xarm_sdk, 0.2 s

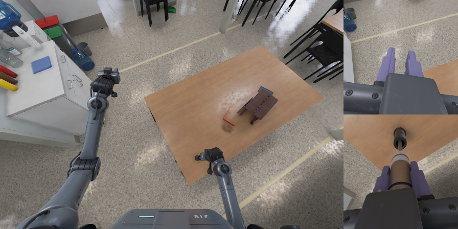R 240 -235 253, -4 0 -100, 3 -100 0, 34. L 709 342 601, 89 14 -44, 7 -98 -19, 22. Base. Head 0 68. Camera 217 0 1128, 38 0 -93, 0 -100 0
right.set_servo_cartesian([239.7, -234.7, 253.1, 179.9, 2.2, 2.0])
right.set_gripper_position(308)
left.set_servo_cartesian([709.2, 342.0, 600.6, -157.2, -61.4, -16.3])
left.set_gripper_position(197)
base.move(0.0, 0.0, 0.0)
head.move(0.1, 68.0)

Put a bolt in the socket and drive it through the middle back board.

right.set_servo_cartesian([238.7, -235.7, 286.1, 179.9, 2.3, 2.0])
right.set_gripper_position(0)
left.set_servo_cartesian([709.3, 342.0, 600.6, -157.2, -61.4, -16.3])
